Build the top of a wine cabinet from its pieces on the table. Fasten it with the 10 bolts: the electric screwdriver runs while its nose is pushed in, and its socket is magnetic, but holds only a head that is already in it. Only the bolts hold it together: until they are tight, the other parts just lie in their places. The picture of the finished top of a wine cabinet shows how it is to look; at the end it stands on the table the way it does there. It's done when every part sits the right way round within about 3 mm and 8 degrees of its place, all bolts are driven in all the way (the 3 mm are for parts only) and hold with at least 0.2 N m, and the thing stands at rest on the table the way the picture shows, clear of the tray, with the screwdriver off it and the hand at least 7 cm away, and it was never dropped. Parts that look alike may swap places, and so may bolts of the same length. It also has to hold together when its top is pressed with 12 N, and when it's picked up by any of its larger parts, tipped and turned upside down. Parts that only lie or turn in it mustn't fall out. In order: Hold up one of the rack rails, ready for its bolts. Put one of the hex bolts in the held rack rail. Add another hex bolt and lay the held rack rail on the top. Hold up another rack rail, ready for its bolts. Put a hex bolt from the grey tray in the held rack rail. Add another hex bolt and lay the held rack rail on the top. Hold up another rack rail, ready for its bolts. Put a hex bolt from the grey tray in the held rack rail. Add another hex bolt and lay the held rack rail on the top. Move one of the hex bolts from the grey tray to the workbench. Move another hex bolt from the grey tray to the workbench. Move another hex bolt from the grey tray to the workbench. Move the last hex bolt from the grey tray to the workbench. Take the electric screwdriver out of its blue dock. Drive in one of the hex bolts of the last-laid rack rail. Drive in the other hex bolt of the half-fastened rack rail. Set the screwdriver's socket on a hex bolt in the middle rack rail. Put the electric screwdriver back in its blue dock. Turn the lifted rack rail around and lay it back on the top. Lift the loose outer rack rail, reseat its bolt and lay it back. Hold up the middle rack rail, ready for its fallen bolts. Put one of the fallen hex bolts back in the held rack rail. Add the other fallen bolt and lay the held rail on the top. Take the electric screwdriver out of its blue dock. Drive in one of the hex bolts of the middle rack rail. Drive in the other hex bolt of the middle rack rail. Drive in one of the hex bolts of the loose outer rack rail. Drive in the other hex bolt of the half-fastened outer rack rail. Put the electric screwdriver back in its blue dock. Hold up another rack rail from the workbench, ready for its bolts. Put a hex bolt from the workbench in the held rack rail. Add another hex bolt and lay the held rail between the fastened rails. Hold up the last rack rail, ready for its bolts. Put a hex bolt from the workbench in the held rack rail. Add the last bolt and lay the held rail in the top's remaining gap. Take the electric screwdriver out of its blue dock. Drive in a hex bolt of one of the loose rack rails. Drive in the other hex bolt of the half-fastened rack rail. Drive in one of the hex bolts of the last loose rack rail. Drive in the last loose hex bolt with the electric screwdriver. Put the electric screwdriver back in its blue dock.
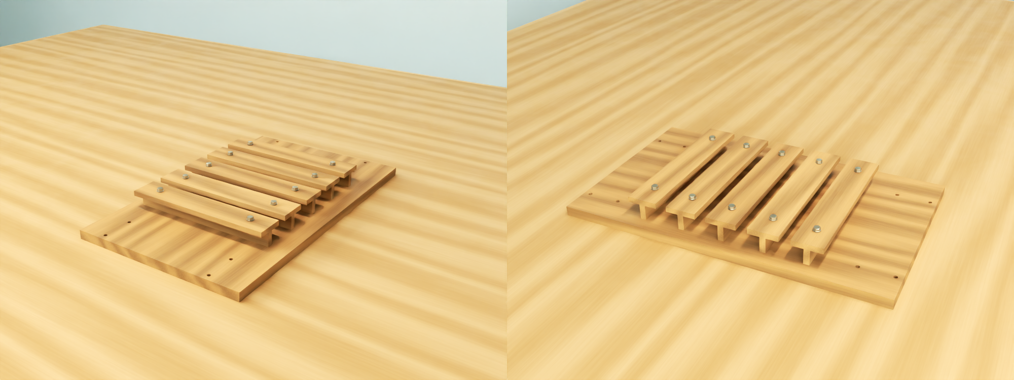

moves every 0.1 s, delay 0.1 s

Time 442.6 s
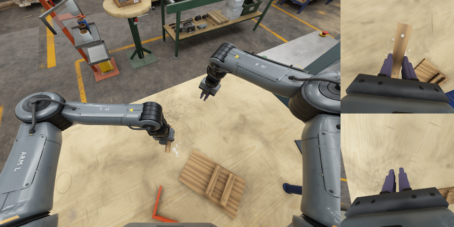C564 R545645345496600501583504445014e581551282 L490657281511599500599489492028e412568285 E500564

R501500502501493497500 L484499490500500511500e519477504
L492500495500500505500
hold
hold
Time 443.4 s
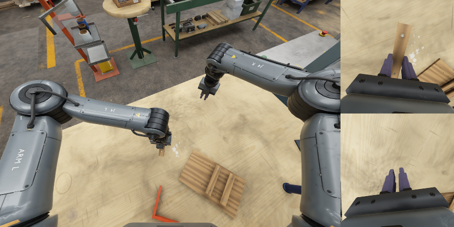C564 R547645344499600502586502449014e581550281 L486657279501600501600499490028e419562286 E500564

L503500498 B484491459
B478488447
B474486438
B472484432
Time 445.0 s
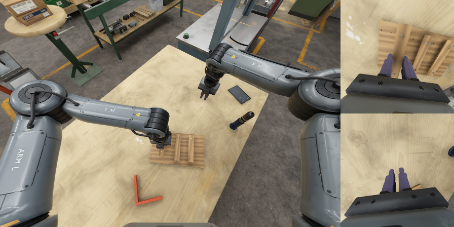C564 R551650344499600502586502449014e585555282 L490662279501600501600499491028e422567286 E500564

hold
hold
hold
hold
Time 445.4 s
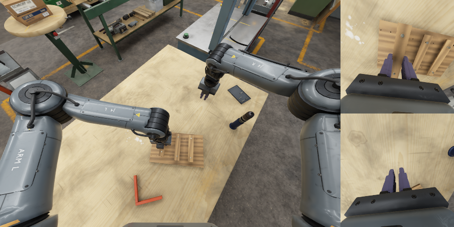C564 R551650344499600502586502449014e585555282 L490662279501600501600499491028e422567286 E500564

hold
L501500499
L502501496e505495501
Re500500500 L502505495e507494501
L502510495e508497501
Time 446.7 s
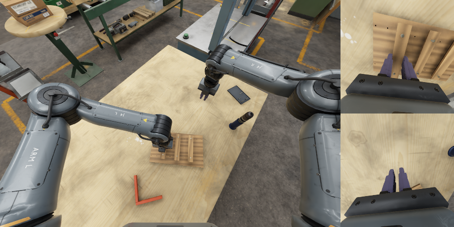C564 R551646348499600502587502450014e586551285 L492667279500600500600500491028e427565289 E500564

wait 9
L500502500
L500505500499500500500
L500507500
L500507500
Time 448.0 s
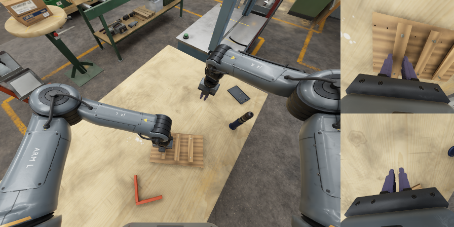C564 R551646348499600502587502450014e586551285 L492669278500600499600500491028e427567289 E500564

L500505500
L500504500
L500503500
L500503500
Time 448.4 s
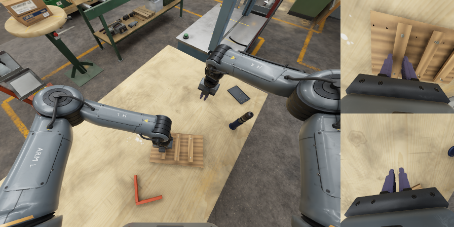C564 R551646348499600502587502450014e586551285 L492671278500600499600500491028e428568289 E500564

L500502500
L500501500
L500501500
hold
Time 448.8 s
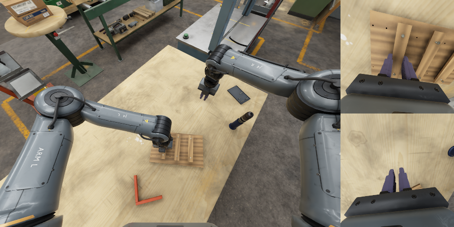C564 R551646348499600502587502450014e586551285 L492671279500600499600500491028e428568289 E500564

hold
hold
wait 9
L501500500
hold
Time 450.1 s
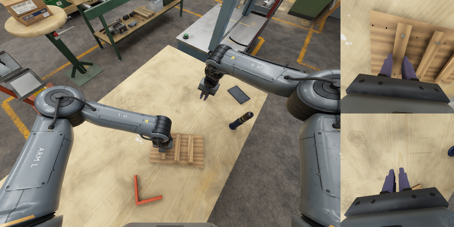C564 R551646348499600502587502450014e586551285 L492671279500600499600500491028e428569289 E500564

L500500499
L499500498
L498500500
L498500502
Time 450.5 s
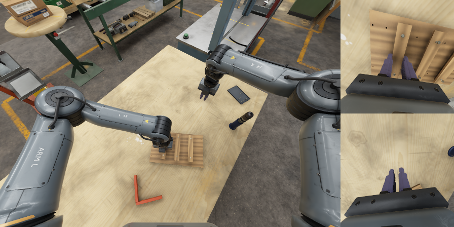C564 R551646348499600502587502450014e586551285 L492671278500600500600500491028e428569289 E500564

L500500502
L502500502
L502500500
L501500498
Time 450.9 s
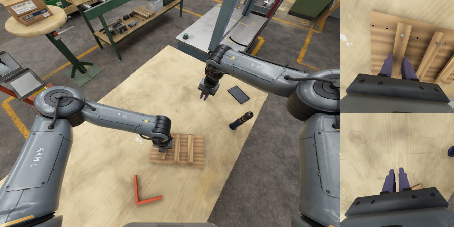C564 R551646348499600502587502450014e586551285 L492671279500600499600500491028e428569289 E500564

L499500498
L498500500
hold
L499500502
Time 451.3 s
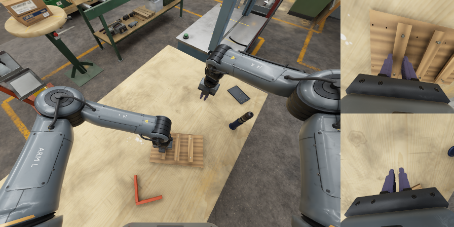C564 R551646348499600502587502450014e586551285 L492671278501600499600499490028e427569289 E500564

L500500502
L501500500
hold
L500500499
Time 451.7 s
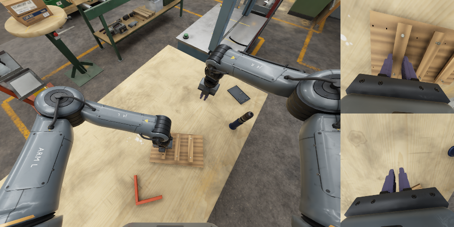C564 R551646348499600502587502450014e586551285 L492672279500600499600500491028e428569289 E500564

hold
L499501500
hold
L500501500
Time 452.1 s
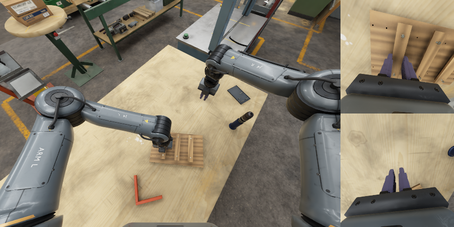C564 R551646348499600502587502450014e586551285 L492672279500600499600500491028e428569289 E500564

L500501500
L500501500
hold
hold
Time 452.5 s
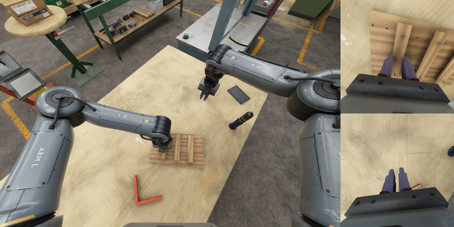C564 R551646348499600502587502450014e586551285 L492672279500600499600500491028e428569289 E500564

hold
hold
hold
hold
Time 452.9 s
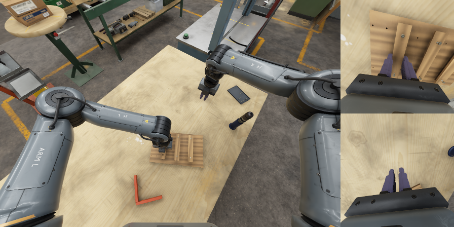C564 R551646348499600502587502450014e586551285 L492672279500600499600500491028e428569289 E500564

hold
hold
hold
hold
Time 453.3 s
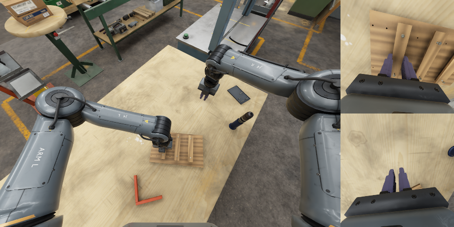C564 R551646348499600502587502450014e586551285 L492672279500600499600500491028e428569289 E500564

hold
hold
hold
hold
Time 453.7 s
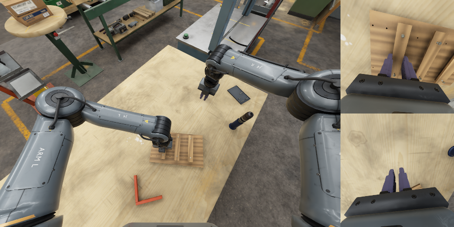C564 R551646348499600502587502450014e586551285 L492672279500600499600500491028e428569289 E500564

hold
hold
hold
hold
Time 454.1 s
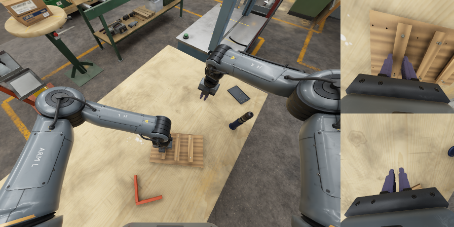C564 R551646348499600502587502450014e586551285 L492672279500600499600500491028e428569289 E500564

hold
hold
hold
hold
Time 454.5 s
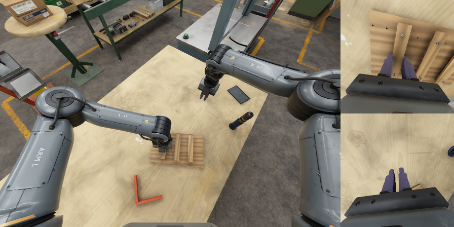C564 R551646348499600502587502450014e586551285 L492672279500600499600500491028e428569289 E500564

hold
hold
hold
hold
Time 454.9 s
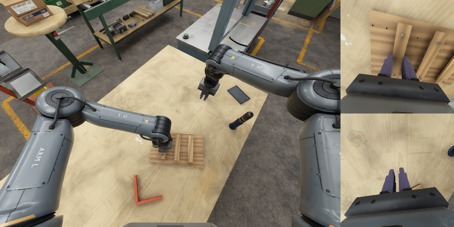C564 R551646348499600502587502450014e586551285 L492672279500600499600500491028e428569289 E500564

hold
hold
hold
hold
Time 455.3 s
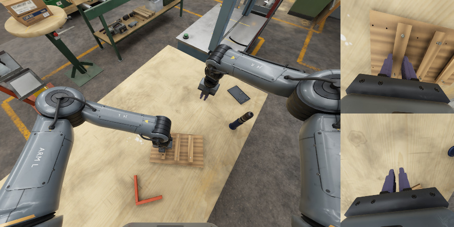C564 R551646348499600502587502450014e586551285 L492672279500600499600500491028e428569289 E500564

hold
hold
hold
hold
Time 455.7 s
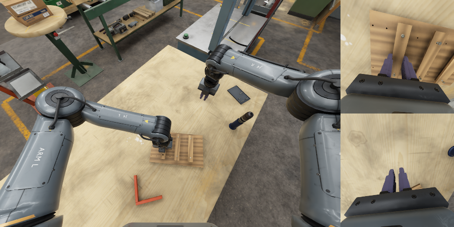C564 R551646348499600502587502450014e586551285 L492672279500600499600500491028e428569289 E500564

hold
hold
hold
hold
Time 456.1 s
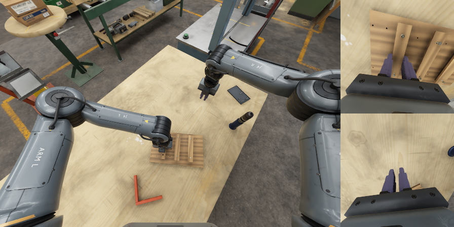C564 R551646348499600502587502450014e586551285 L492672279500600499600500491028e428569289 E500564

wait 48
L500501500500500500514
L500501500500500500510
hold
hold
hold
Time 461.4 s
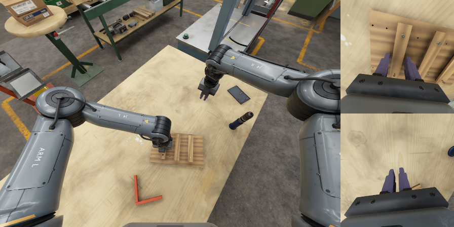C564 R551646348499600502587502450014e586551285 L492672279500600499600500491038e428569289 E500564

L500499500
L500498500
L500497500
L500495500
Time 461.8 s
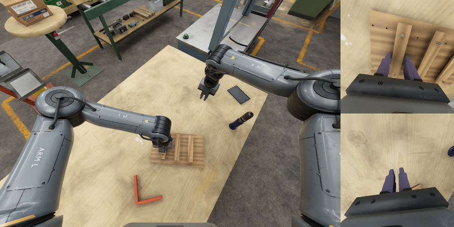C564 R551646348499600502587502450014e586551285 L492672279500600499600500491038e428569289 E500564

L500491500
L500487500
L500484500
L500482500
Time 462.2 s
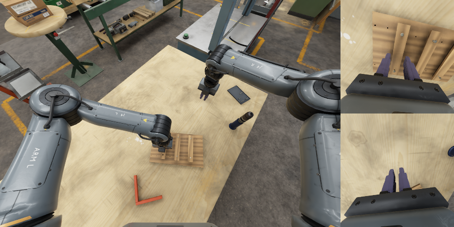C564 R551646348499600502587502450014e586551285 L492666279500600500600500491038e427565289 E500564

L500484500
L500489500
L500494500
hold
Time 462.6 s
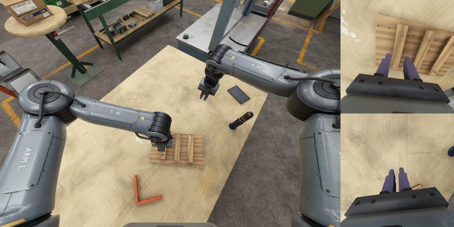C564 R551646348499600502587502450014e586551285 L492661279500600500600500491038e426562289 E500564

hold
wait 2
B506504508
B517513522
B527520534
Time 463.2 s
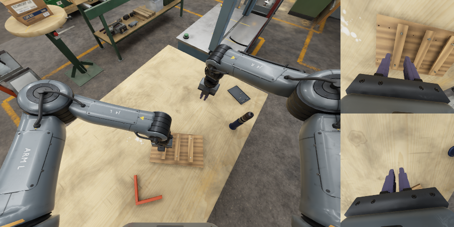C564 R549646349499600502587502451014e581551291 L491661279501600499600499492038e421562290 E500564

B529522537
B522516528
B509507512
L506502493499500499500
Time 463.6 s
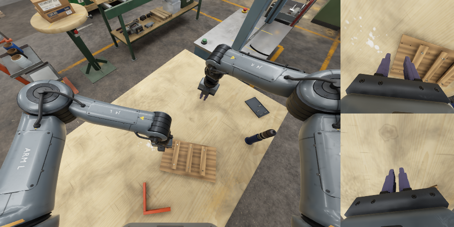C564 R546649350498600502588502452014e583555287 L488664280500600500600500493038e423566287 E500564

L505501495
hold
hold
hold
